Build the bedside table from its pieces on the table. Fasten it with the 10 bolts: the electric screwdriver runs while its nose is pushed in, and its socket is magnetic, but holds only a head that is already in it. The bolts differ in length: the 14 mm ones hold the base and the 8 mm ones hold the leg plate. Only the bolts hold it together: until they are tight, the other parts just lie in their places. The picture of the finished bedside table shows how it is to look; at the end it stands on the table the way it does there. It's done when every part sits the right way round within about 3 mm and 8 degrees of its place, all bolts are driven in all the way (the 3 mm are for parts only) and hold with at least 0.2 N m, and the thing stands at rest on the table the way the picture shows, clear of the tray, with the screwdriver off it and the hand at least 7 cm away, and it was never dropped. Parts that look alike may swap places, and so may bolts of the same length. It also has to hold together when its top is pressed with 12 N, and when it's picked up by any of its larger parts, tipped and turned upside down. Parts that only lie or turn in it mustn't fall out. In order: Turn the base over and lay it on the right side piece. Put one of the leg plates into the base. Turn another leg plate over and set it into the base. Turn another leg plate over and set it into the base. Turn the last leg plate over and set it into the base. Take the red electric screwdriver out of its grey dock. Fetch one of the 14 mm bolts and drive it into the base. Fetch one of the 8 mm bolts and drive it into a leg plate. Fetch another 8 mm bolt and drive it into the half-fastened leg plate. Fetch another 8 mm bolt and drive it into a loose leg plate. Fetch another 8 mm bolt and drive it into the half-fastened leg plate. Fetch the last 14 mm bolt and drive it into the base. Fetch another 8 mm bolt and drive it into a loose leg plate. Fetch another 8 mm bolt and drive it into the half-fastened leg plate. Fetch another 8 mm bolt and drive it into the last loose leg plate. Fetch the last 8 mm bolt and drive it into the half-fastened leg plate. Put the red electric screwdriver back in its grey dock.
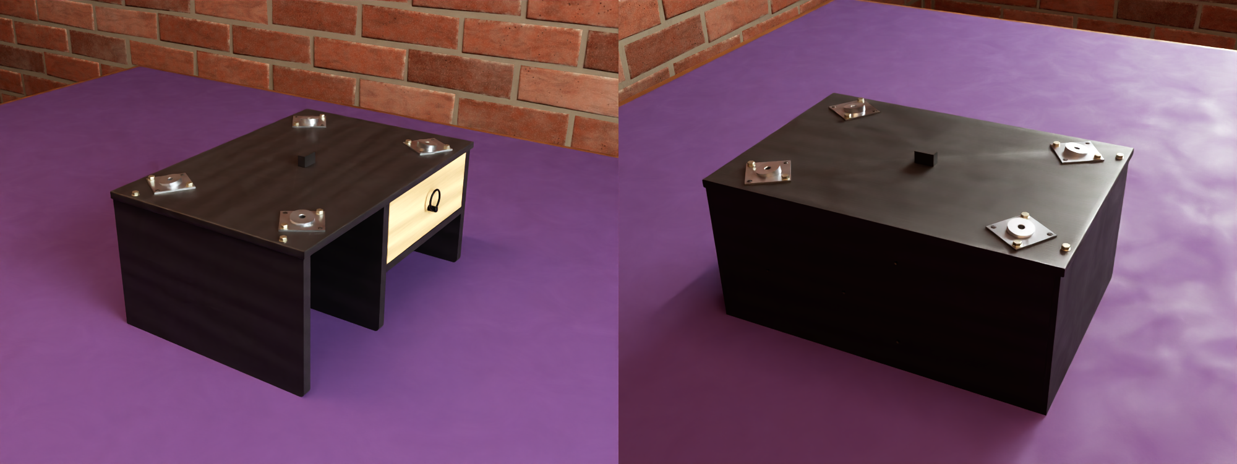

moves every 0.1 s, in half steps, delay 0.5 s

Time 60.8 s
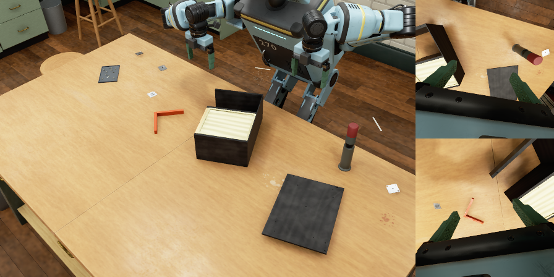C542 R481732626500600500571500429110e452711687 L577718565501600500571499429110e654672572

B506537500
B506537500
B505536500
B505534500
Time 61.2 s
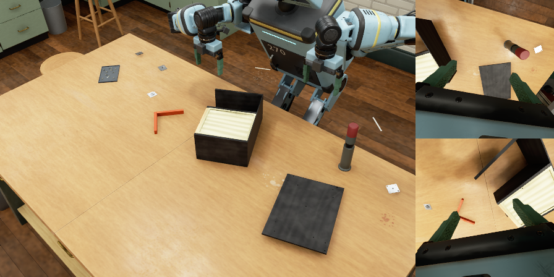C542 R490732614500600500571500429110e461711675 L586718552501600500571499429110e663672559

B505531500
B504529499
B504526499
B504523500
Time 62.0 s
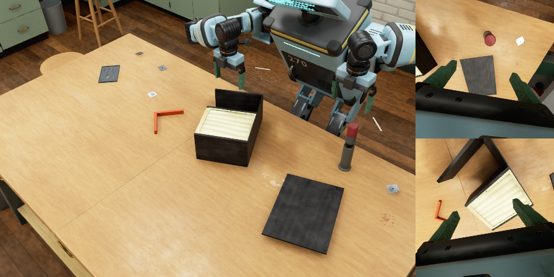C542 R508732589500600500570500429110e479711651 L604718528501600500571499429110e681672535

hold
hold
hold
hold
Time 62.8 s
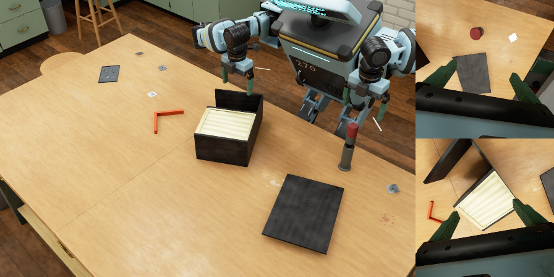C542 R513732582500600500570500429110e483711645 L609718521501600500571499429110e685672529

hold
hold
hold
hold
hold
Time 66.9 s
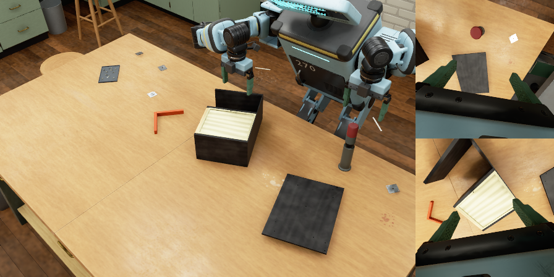C542 R513732582500600500571500429110e483711645 L610718519498600501576502436110e688673529

L521506461515444514500
L521508461517442515500e531530507
L522514459521440515500
L521516457524436514500e527538502
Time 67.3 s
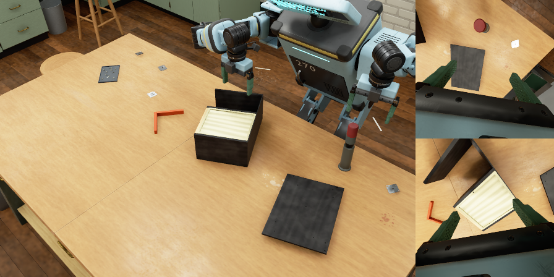C542 R513732582500600500571500429110e483711645 L613718513490599505591511460110e693677530

L518520457530436513500
L516524458531434514500e521544501
L512530456534434513500
L509534457538436511500e513550494
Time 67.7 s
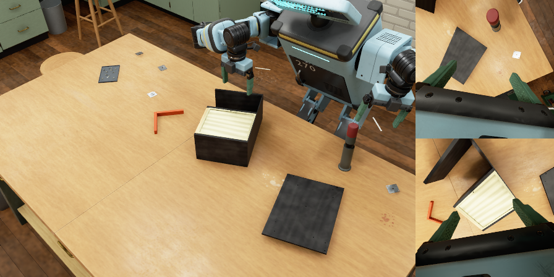C542 R513732582500600500571500429110e483711645 L618719505475596510597524505110e700685532

L503538460541438510500e509554489
L497542461543438509500e504554489
L491544464545442506500e498552487
L484546467546444504500e491550483
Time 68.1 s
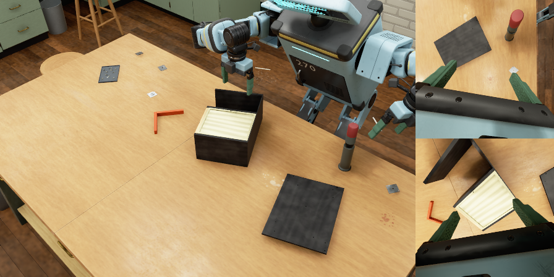C542 R513733582500600500571500429110e483711645 L622725495459590515578527556110e705694532

L479546469547448502500
L473544470547452502500
L469546474547454500500
L462544478544456496500e476536479
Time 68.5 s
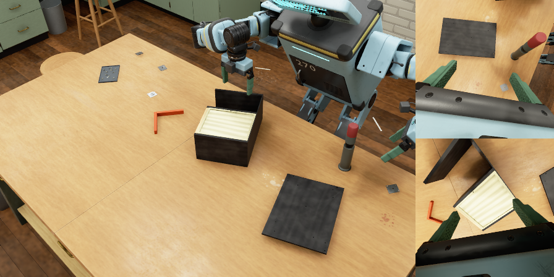C542 R513732582500600500571500429110e483711645 L622733486444581519541507591110e706706529

L461540479544460493500e471528478
Re500502500 L460536481541464494500e469520477
L458536484537468492500e469518477
L458530484536468491500
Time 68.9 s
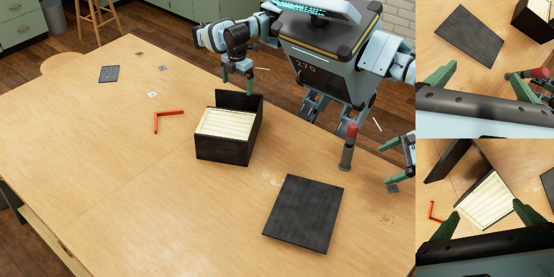C542 R513732582500600500571500429110e483711645 L617743480434571523503472596110e702716525

L462524486532470489500e472508481
L467524490529474490500
L467518490526476492500e474500485
L471518490522478490500
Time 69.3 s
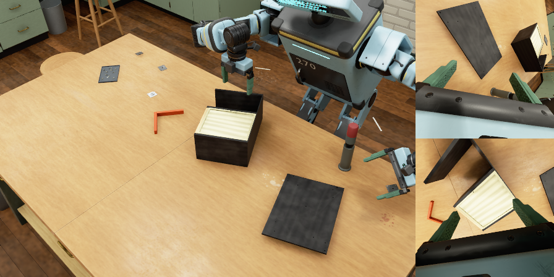C542 R513733582500600500571500429110e483711645 L609752476430567526475444579110e695721520

L473514491520482491500
L478512494516484493500e480496491
L482508494511488493500
L487506495509490493500
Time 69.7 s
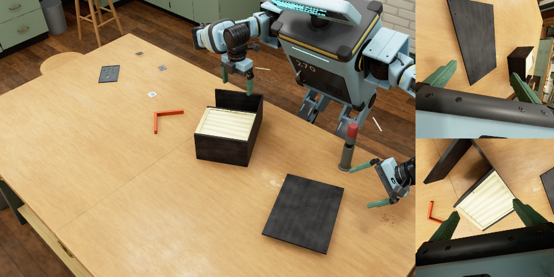C542 R513732582500600500570500429110e483711644 L600758473429565527456430555110e689723516

L490508497507492497500
L495502497504496498500
L498500499503498499500
hold
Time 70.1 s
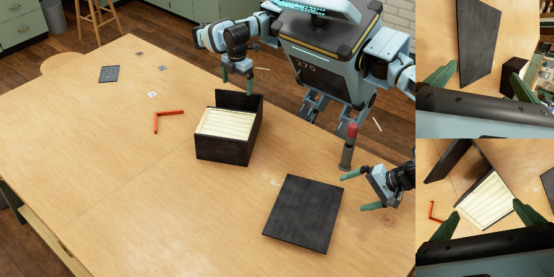C542 R513732582500600500571500429110e483710645 L595760471430566526445426539110e684722513

L500500500
hold
hold
hold
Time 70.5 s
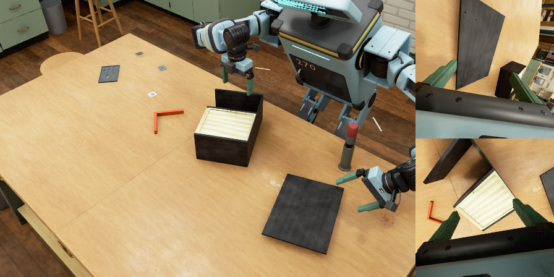C542 R513732582500600500571500429110e483711645 L593761470431567526441426532110e682723513

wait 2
L499502497500500500460
L500510493500500500460
L499524486500500500460
L498544471500500500460
L496560460500500500460
L493570456498500499462
L488570461
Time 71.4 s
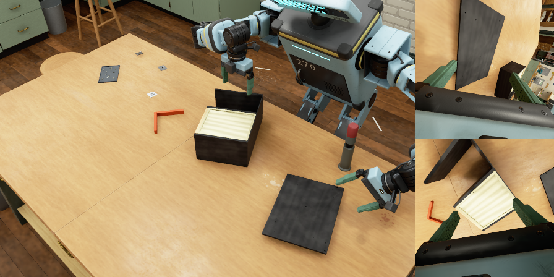C542 R513732582500600500571500429110e483711645 L593762470430567526441426532096e682723513

L480564472
L475554483
L475540495
L480526502
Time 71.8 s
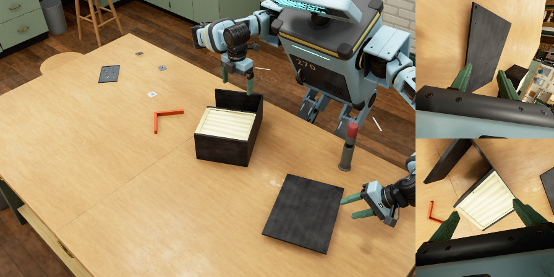C542 R513732582500600500571500429110e483711645 L592774462430567526441426532038e674729510

L488516505
L493508503
hold
hold
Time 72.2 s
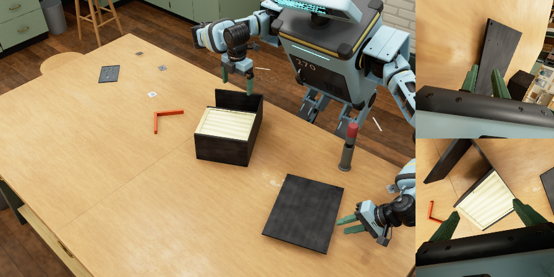C542 R513732582500600500571500429110e483711645 L587786458430567526441426532029e663734509

L500500500
hold
hold
hold
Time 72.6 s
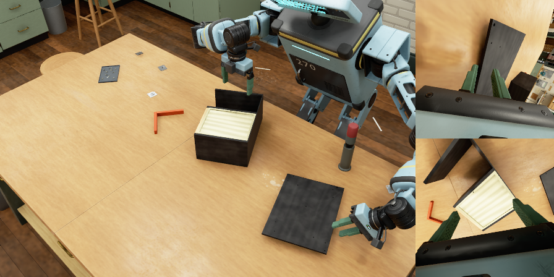C542 R513732582500600500571500429110e483711645 L585788459431567526441426533029e662735509

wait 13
L499502502
L497504501
L492508502
L486512504
L484516504
L484516504
L485514505
L485512505
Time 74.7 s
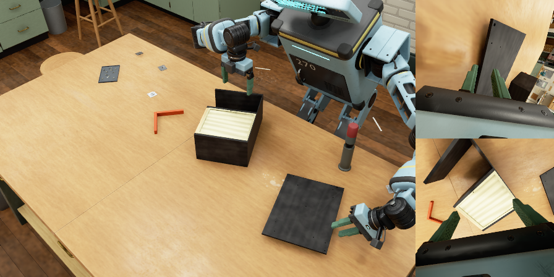C542 R513732582500600500571500429110e483711645 L584789459430567526441426533029e661736509

L488508505
L491504504
L492496505
L493490503
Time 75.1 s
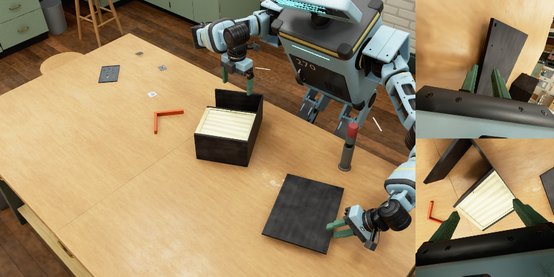C542 R513732582500600500570500429110e483711645 L581793460431567526441426533029e659738509

L496478500502500501500
L495468501503500499500
L492458502503500499500
L491450507503500499500
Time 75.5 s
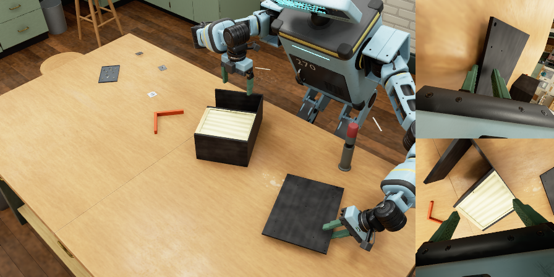C542 R513732582500600500571500429110e483711645 L578793461431567526441426533029e658738509

L490448508503500499500
L485448510503500499500
L479448511504500498500
L475450511
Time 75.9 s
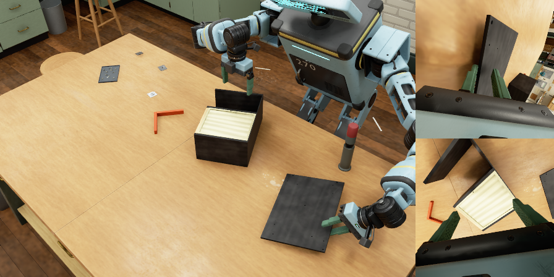C542 R513732582500600500571500429110e483711645 L577787461431567527441426531029e658735508

L472452511503500499500
L470454512504500500500e484476495
L469458514504500498500
L469464514500500493500
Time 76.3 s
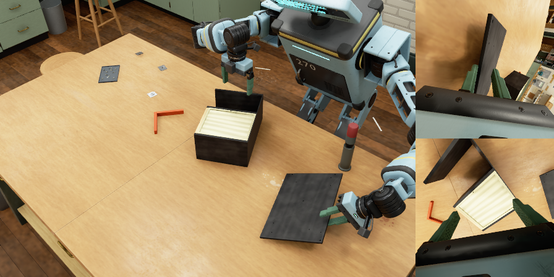C542 R513732582500600500571500429110e483711645 L574776463432567528439426530029e659731507

L470474512497500489500
L470480512495500488500
L472490511495500485500
L472496511493500484500
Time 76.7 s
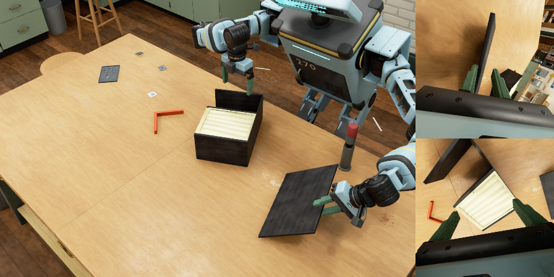C542 R513732582500600500571500429110e483710645 L568765466432568529438426528029e656726506

L472502511493500484500
L475506511493500484500
L478510510494500487500
L482508508494500490500
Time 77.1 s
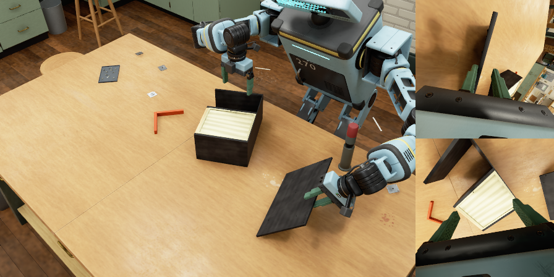C542 R513732582500600500571500429110e483710645 L561761468439575527432433530029e651722506

L488506505
hold
hold
L500502500500500500471
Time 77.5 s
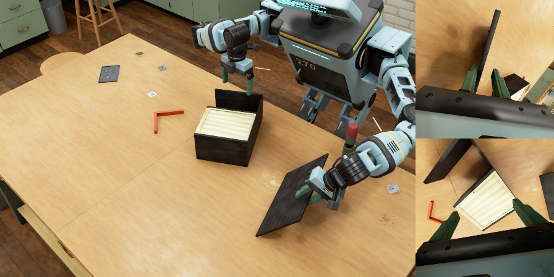C542 R513732582500600500571500429110e483710645 L556762471448582523425443533029e644719505

hold
hold
hold
L505506499500498496500
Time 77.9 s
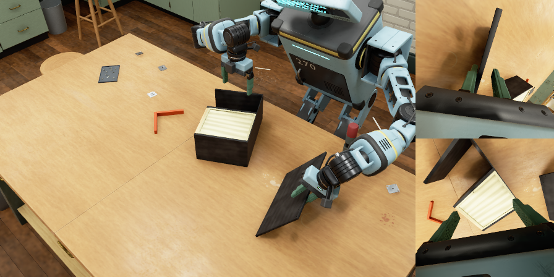C542 R513732582500600500571500429110e483710645 L554763471450584522423446534029e642719506

L504504498
hold
hold
hold
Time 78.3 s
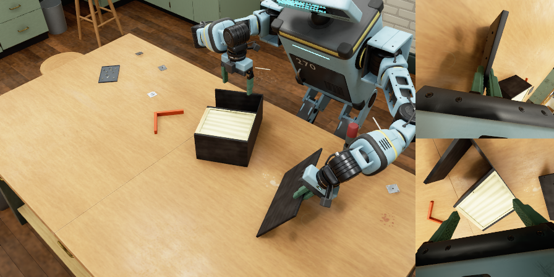C542 R513732582500600500570500429110e483710645 L553762472449583522425444535007e643719506

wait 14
L504504498
hold
hold
hold
hold
